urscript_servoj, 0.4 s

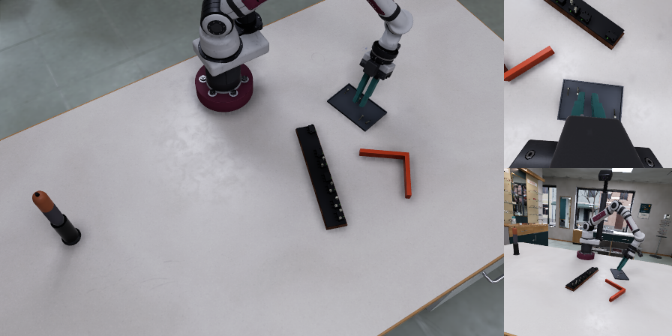R joints -58 49 90 -40 69 128, 268 291 51, 12 -38 -92, -97 -25 -2, 12. Camera 888 -409 1184, -44 25 -86, 50 86 -1
servoj([-1.0156, 0.8538, 1.5657, -0.6987, 1.2044, 2.2363])
rq_move(216)

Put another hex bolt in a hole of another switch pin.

servoj([-1.0869, 0.9171, 1.5224, -0.6457, 1.1769, 2.2536])
